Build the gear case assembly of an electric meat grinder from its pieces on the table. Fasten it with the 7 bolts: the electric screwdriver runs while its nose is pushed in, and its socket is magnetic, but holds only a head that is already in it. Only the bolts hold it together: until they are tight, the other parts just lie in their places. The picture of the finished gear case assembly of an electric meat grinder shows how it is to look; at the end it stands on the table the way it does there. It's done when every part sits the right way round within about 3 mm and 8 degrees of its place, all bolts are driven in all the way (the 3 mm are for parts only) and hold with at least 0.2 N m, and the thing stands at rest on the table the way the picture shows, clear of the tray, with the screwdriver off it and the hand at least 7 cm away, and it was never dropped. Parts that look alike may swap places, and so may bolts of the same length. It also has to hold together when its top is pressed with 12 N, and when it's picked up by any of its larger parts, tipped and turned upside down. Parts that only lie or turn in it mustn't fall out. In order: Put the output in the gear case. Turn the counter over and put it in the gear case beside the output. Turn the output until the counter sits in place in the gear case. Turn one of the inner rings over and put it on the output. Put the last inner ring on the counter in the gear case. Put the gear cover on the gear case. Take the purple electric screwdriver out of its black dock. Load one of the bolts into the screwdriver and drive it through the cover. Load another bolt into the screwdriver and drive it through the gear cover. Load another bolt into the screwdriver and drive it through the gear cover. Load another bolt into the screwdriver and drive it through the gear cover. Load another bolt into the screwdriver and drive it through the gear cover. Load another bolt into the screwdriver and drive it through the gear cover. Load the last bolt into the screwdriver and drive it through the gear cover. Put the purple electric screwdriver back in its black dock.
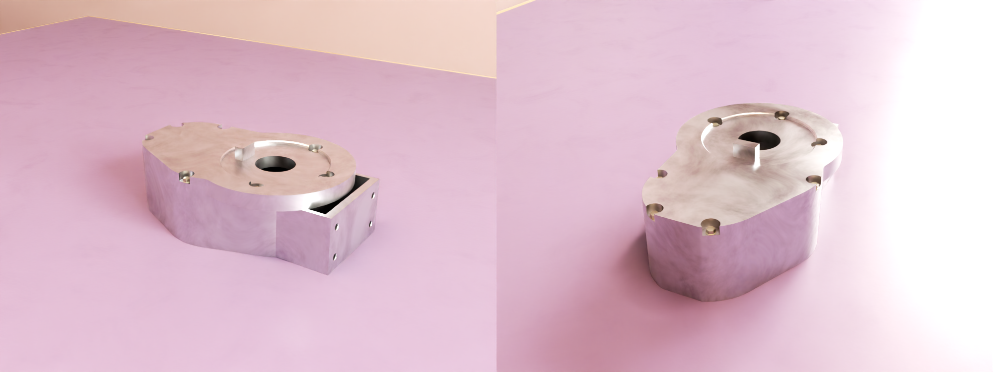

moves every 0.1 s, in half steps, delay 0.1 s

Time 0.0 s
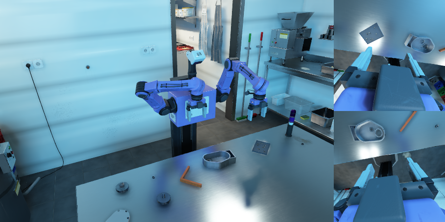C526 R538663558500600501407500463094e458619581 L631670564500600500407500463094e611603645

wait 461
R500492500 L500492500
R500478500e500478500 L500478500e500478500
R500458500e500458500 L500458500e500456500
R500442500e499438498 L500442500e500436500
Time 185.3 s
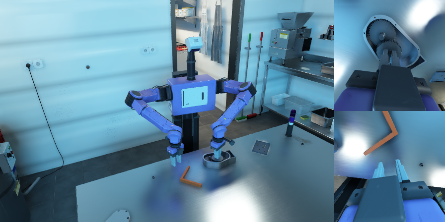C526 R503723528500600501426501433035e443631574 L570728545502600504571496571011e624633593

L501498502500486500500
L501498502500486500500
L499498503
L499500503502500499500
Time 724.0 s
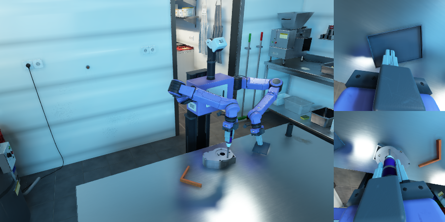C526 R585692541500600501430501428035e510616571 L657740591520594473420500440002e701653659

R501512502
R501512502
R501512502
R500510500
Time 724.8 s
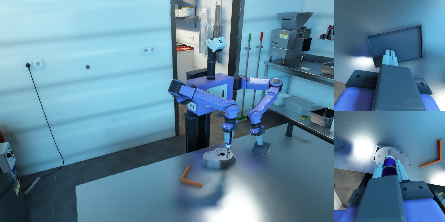C526 R585694541500600500430500428035e510616571 L657740591520594473420500440002e701653659

hold
hold
Re531446527
Le501506504
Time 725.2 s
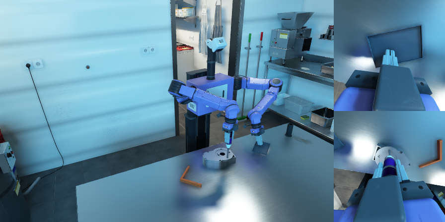C526 R585694541500600500430500428035e511614571 L657740591520594473420500440002e701653659

R500506500
hold
R500508500 L502496499
L500490500
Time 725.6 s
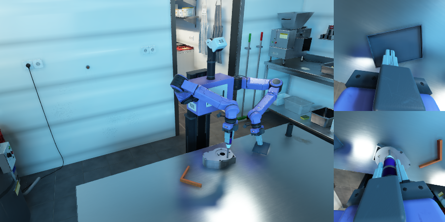C526 R585694541500600500430500428035e514610574 L657740591520594473420500440002e702654659

R500508500 L497476499503498501500
L492466496506494506500
R500508500 L483462489514484514500
L472464482523474522500
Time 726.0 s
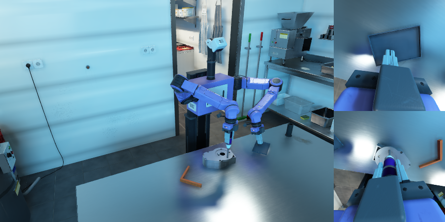C526 R585695541500600500430500428035e514610574 L656736591519595475421499438002e701651659

L455472476533464533500e476488451
R500508500 L440478469539454543500
L429484462541448553500
R500510500 L424482455538446558500e470522451
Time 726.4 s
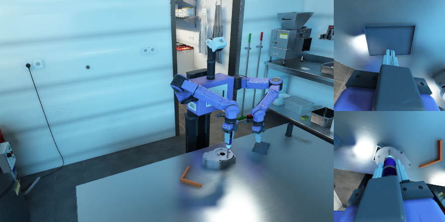C526 R585695541500600500430500428035e514609574 L648731587503600497437499422002e696649650

Re499506496 L423480452533444562500
L422478450528444566500e482544475
R500506500 L423476447523444568500
L426480448517444570500
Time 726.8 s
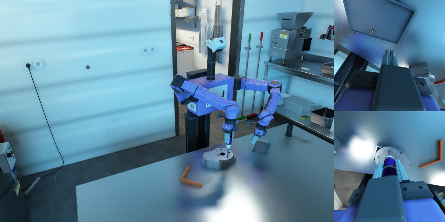C526 R585695541500600500430500429035e514609573 L635727579465593511467499406002e692655644

L425482446511444571500e502566512
R500508500 L426484448506444570500
R500508500 L429490458501446566500
R500508500 L438496465498452558500
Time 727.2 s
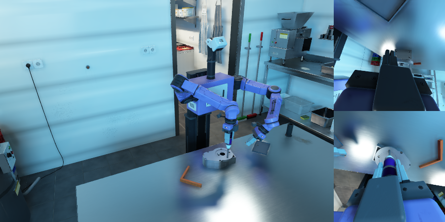C526 R585695541500600500430500429035e514610574 L622724570429570500499499400002e693666646

L453500477496462546500
L469502484496472531500e502552529
L482502492498484518500
hold
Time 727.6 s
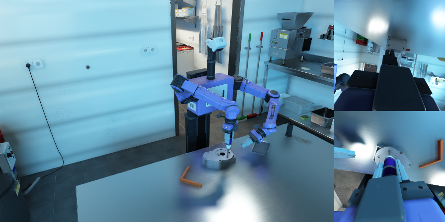C526 R585695541500600500430500429035e514610574 L614724566415550482521500402002e693675650

R500508500
hold
hold
R500508500
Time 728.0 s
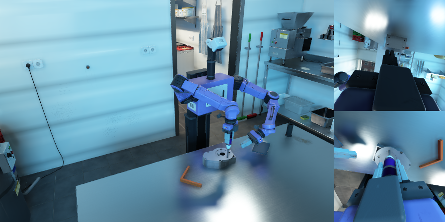C526 R585695541500600500431500428035e514610574 L613724566414548481522501403002e693676651

hold
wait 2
R500508500
hold
hold
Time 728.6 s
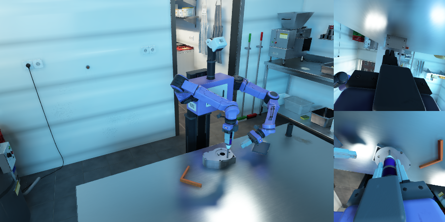C526 R585696541500600500430500428035e514610574 L613724566415548481522500403002e693676651

hold
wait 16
R500506500
R502502499
R500492500
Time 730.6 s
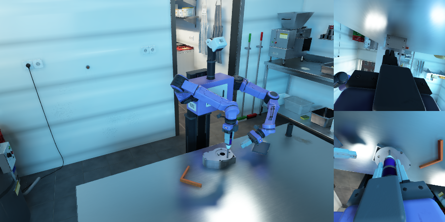C526 R585695541500600500430500429035e514610574 L613724566415548481522501403002e693676651

R501484502
R503472503
R506460504
R516452515499502498500
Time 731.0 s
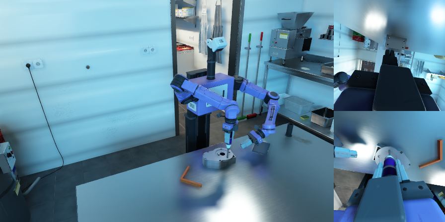C526 R585693541500600501430501429035e514608575 L613724565414548481522501403002e693676651

R529456528
R551464545500504500500
R571472559500506500500e552476513
R583478570500508500500
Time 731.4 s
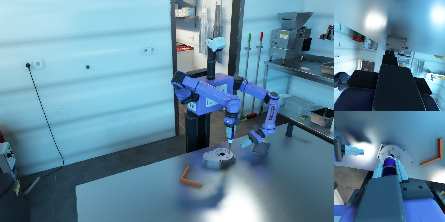C526 R591686546501600500429501430035e519604578 L613724566415548481522501403002e693676651

R588480572500508500500
R583484570500508500500
R576486562500506500500e564488517
R558488547
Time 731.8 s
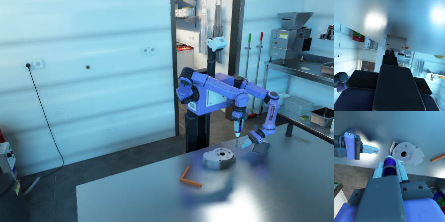C526 R606683558500600500426500433035e531600581 L613724566414548481522501403002e693675651

R539490532502504499500
R521494518
hold
R503498503499500498500
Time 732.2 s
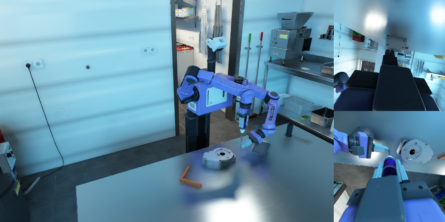C526 R613682563500600501424501435035e535600582 L613724566414548481522501403002e693675651

hold
hold
hold
hold
hold
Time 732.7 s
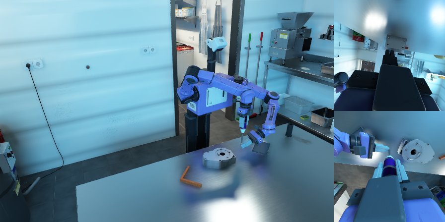C526 R613682563501600501424501435035e535600582 L613724566414548481522501403002e693675651

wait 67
R499502504500498500500
R499506509500496500500
R500512511500494500500
R502514510500494500500
R501512508
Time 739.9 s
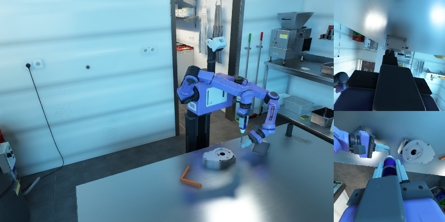C526 R613684564501600501426501433035e536600582 L613724566414548481522501403002e693675651

R502508506 L500498500
R501504502
R500502500
R500500500
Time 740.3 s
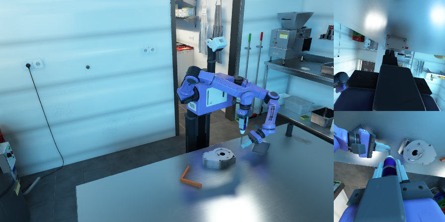C526 R613685565501600501427501432035e536600582 L613724566414548481522501403002e693675651

R501500502
R499500503
hold
R496500501
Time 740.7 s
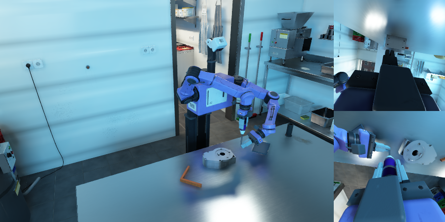C526 R613686565501600500427501432035e536600582 L613724566415548481522501403002e693675651

hold
R497500499500502500500
R501498497500506500500
R502498499
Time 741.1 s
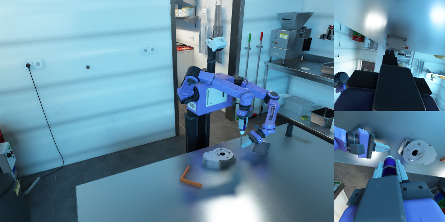C526 R613686565501600501426501433035e536600582 L613724566414548481522501403002e693675651

R503498501
R501498502498496501500
R501498502498490501500
R499498503
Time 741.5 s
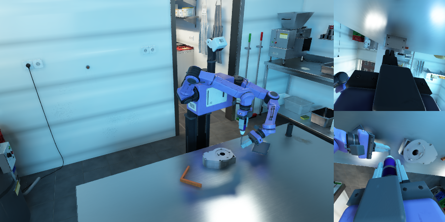C526 R613686565500600500426500432035e537600582 L613724566415548481522501403002e693675651

R498498501500494500500
R498496501500500500500
R500496500500504500500
R500496500
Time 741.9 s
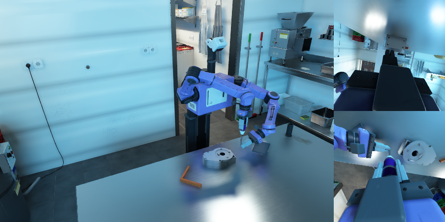C526 R613686565500600500428501431035e536600582 L613724566414548481522501403002e693675651

hold
hold
hold
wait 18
L498500501500500500514
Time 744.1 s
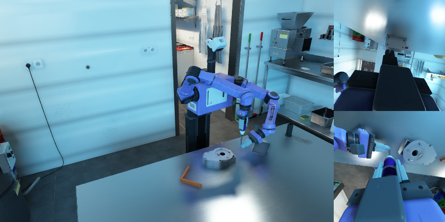C526 R613686565500600501427501432035e537600582 L613724566414548481522501403002e693675651

R498498501 L498500501500500500506
R498500501
L501500502
L503500501
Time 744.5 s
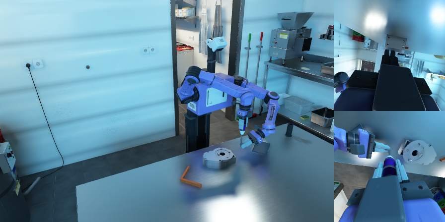C526 R613686565500600500427500432035e536600582 L613724566414548481522501403005e693675651

L510500503
L517500506500502500504
L531500514499508496500
L541500519499520492500
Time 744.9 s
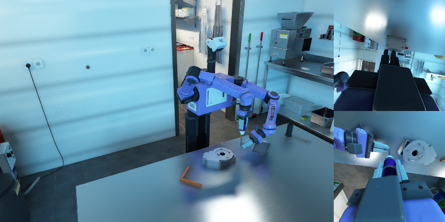C526 R613687565500600500427500432035e536600582 L616724567414548482521500402009e694675652

R497494499 L544502527501540485500
R488492496 L541504532501560478500
R469492486 L536504534498576471500e463472433
R447492477 L532504535495586468500
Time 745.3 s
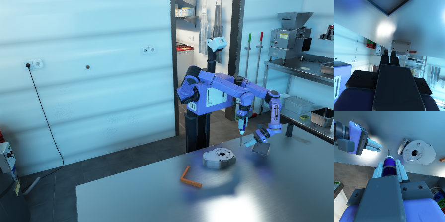C526 R611686564500600500427500432035e535600582 L623724572419558507491499400009e691671646

R421492465e426502491 L532504535490590467500
R404494458 L534504534486592467500
R394496454 L536504534482594468500e452470445
R391498452 L536504529479594471500
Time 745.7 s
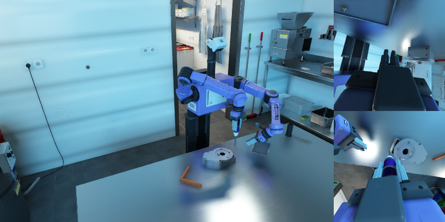C526 R596685558501600500427501432035e521601581 L629725578444573539442498419009e683665635

R389498451 L537504527476594475500
R389498451e403522503 L538504522473592478500e483482483
R387498454 L537504520470592481500
R389500453 L536502517467592486500e510498509
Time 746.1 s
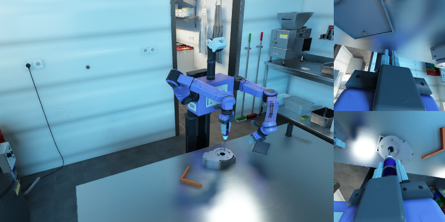C526 R577685549501600500427501432035e503605582 L635726582479585547408498461009e680662632

R391500452 L533502516465594491500
R396502455e420540514 L533500514465592498500e531514531
R408504459 L531500514467592502500
R426504467 L528500513468592505500e542534551
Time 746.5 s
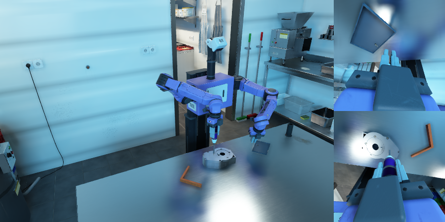C526 R559686541501600500427501432035e489611584 L641727585504594533401498516009e685664636

R449504476 L526500512468592512500
R469504486 L524502513469590515500
L524500513471590521500e540550575
R495500498 L521500516475590524500
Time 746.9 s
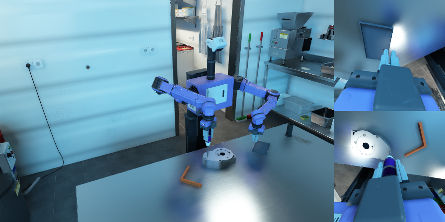C526 R552687538501600500427501432035e485614585 L645727587507599511424498565009e692671647

L519500517480590526500e529550579
L517500517482592528500
L515500518486592531500e516536569
L514500520491592533500
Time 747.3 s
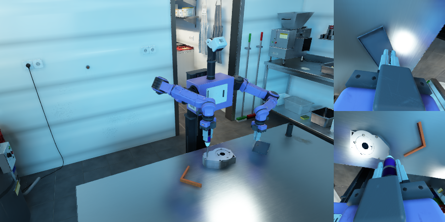C526 R552687538501600500427500432035e485614585 L648727590492600499469498595009e697678660

L509504520495590534500e504526539
L507508519500590534500
L503514514504592535500e488524496
R500496500 L500520513508590533500
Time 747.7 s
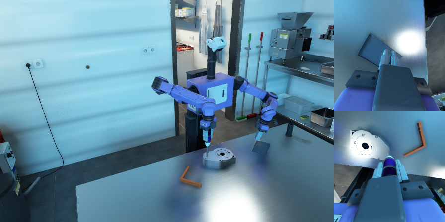C526 R552687538500600500427500432035e485614585 L650728593474596508523498597009e697682665

L498524511511586530500
L498522511513576525500e475512456
L499516509511558519500
L498510507509540512500
